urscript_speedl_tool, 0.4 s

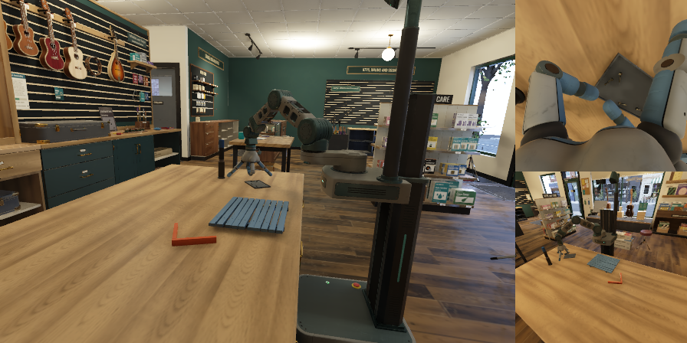R -32 369 1538, 0 100 0, 22 0 -97, 16, tips 0 -18 127, 124 0 138, 0 17 127, -124 0 139. Base. Camera 398, 1 21 98, 100 -4 0

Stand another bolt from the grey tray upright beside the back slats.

speedl(in_tool([0.028, 0.021, 0.049, 0.02, 0.01, -0.02]), a=5)
rq_move(229)
set_thumb([0.000, 0.000, 0.000])
set_index([0.000, 0.000, 0.000])
set_middle([0.000, 0.000, 0.000])
set_ring([0.000, 0.000, 0.000])
set_base([0.000, 0.000, 0.000])
